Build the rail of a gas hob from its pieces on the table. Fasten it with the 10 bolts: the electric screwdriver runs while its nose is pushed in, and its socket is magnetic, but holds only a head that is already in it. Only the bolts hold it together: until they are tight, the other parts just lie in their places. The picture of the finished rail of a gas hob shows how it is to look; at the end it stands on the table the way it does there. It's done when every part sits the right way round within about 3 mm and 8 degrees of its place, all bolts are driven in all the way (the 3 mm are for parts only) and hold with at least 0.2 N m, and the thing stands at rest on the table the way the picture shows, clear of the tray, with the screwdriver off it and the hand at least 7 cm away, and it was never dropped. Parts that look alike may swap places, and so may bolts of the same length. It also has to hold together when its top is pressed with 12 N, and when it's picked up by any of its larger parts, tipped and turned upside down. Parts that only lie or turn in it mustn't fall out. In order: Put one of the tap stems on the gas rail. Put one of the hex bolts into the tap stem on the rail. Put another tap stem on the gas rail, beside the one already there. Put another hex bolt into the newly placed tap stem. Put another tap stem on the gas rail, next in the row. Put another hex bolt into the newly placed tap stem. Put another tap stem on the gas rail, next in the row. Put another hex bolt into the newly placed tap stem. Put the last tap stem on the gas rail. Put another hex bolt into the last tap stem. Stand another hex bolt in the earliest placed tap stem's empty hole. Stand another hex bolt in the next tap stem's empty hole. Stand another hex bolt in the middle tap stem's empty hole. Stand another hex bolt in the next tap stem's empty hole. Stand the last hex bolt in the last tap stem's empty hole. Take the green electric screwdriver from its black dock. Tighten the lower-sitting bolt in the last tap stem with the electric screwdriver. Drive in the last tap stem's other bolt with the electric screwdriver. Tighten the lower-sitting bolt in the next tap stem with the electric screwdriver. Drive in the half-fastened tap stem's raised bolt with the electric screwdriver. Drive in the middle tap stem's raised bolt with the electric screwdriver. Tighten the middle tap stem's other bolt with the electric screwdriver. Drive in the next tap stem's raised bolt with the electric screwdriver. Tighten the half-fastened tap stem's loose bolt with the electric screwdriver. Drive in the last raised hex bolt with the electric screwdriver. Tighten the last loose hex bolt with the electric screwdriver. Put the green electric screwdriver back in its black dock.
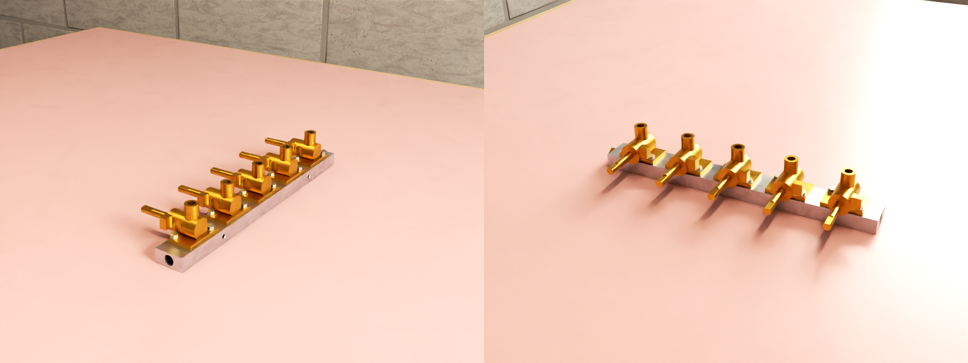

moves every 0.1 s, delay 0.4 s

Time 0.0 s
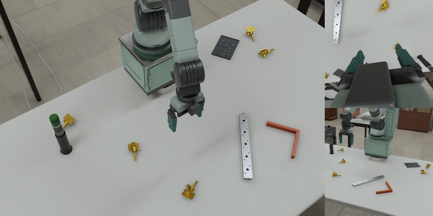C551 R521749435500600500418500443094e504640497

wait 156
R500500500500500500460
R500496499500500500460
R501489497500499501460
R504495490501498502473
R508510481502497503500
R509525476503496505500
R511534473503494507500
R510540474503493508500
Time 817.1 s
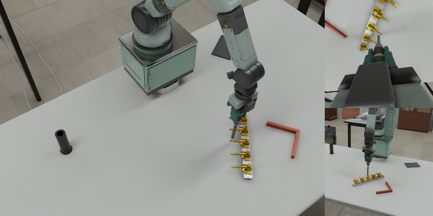C551 R571776458500600500418500443032e536653496

hold
hold
hold
R500499502
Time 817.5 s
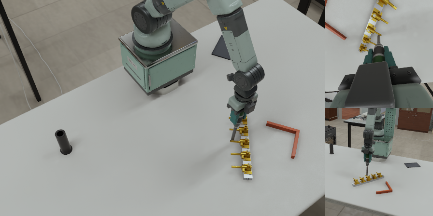C551 R571776457500600500418500443032e536654494

R500499504
R500491503
R500480501
R500476500
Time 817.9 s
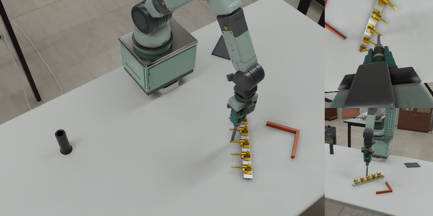C551 R571776457500600500418500443032e536654494

R500478500
R500486500
R501494500
hold
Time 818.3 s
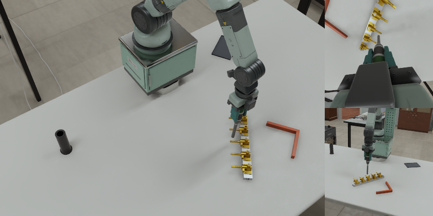C551 R571771458500600500418500443032e535651496

R500499500
hold
hold
hold
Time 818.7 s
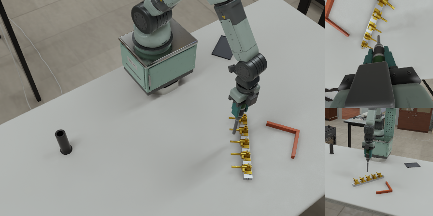C551 R571766458500600500418500443032e532649499

R500495500
R502491500
R509491496
R517495492
R521498490
R521499491
R522500491
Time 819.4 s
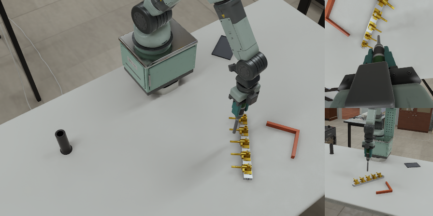C551 R571764458500600500418500443032e532648500

R521501491
R513501494
hold
hold
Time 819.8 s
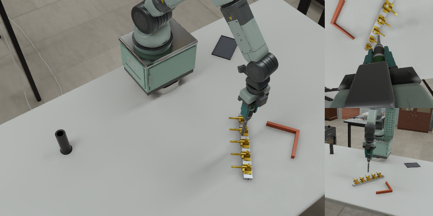C551 R579763454500600500418500443032e536651498

hold
hold
hold
hold
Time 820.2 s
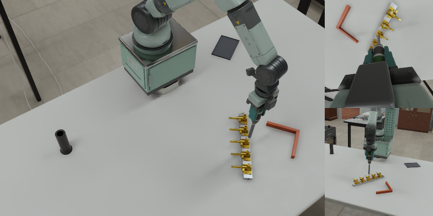C551 R585764452500600500418500443032e539655496

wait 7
R499500501
R497504505
R495506506
R497506504
R499504501
R500504500
R500503500
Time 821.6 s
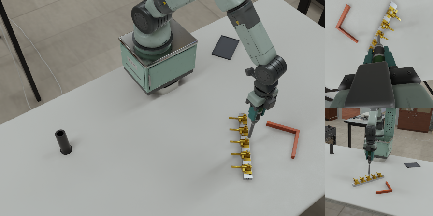C551 R585764452500600500418500443032e539654496

R499504500
R499504501
R499505501
R499505500
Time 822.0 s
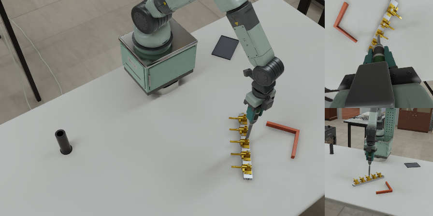C551 R584767453500600500418500443032e539655496

hold
hold
R500504501
R499504501
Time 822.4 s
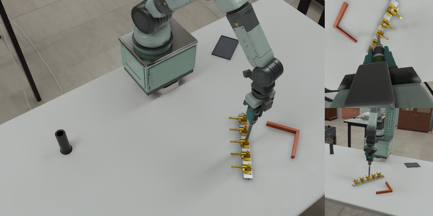C551 R584768453500600500418500443032e540655496

hold
hold
hold
hold
